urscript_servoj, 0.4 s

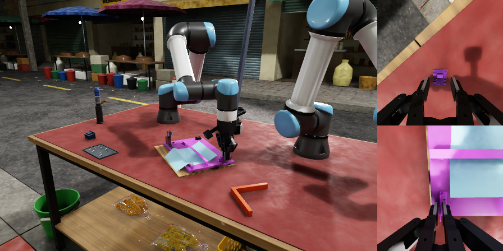R joints 48 35 90 124 88 79, 400 165 50, -3 1 -100, -51 -86 1, 8. L joints -65 13 128 141 90 -14, 371 765 36, 0 0 -100, 78 -62 0, 42. Camera 1262 600 482, -77 -55 -31, -58 81 0
servoj([0.8357, 0.6037, 1.5668, 2.1557, 1.5446, 1.3723]) # right
rq_move(231) # right
servoj([-1.1333, 0.2245, 2.2260, 2.4554, 1.5672, -0.2359]) # left
rq_move(128) # left

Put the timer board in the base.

rq_move(228) # right
servoj([-1.1325, 0.2438, 2.2343, 2.4858, 1.5667, -0.2349]) # left
